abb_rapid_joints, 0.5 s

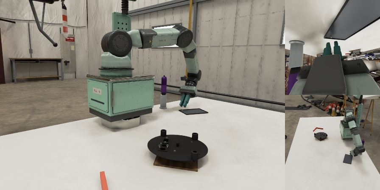R joints -75 76 24 69 -31 82 6, 51 419 804, 14 -63 -77, 98 20 1, 13. Camera 806 -572 1091, -74 65 -19, 66 75 2
MoveAbsJ [-74.7,76.0,24.5,69.3,-31.5,81.9,5.7], vmax, fine, tool0;
g_MoveTo 12.9;

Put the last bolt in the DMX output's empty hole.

MoveAbsJ [-74.6,77.5,24.2,68.2,-30.7,81.4,6.7], vmax, fine, tool0;
g_MoveTo 10.1;
